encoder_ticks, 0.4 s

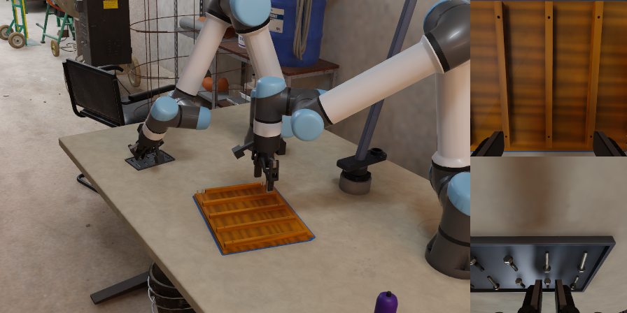R joints -11 23 132 167 126 71, 523 -511 790, 5 -60 -80, 100 9 0, 14. L joints 41 13 112 125 90 26, 362 -21 873, 0 0 -100, -26 -97 0, 85. Camera 1157 989 1547, -51 -75 -43, -83 55 4
1927,2311,3545,3943,3476,2851,14,2516,2197,3321,3469,3074,2346,85

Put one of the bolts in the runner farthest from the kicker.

1926,2312,3545,3943,3473,2851,0,2516,2197,3321,3469,3074,2346,85
